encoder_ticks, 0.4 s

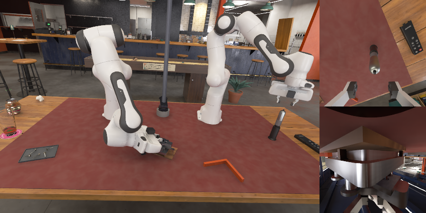R joints -4 36 23 129 70 66 22, 430 -47 78, -41 87 -27, -91 -42 2, 15. L joints -52 -18 -6 150 -3 48 94, 273 708 257, -1 0 -100, 50 87 0, 55. Camera 1167 -93 597, -91 5 -41, 3 100 6
2004,2456,2306,3515,2846,2798,2299,15,1454,1841,1976,3757,2014,2593,3116,55

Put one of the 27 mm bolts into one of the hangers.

2000,2451,2304,3515,2842,2803,2303,15,1454,1841,1977,3757,2014,2593,3116,55
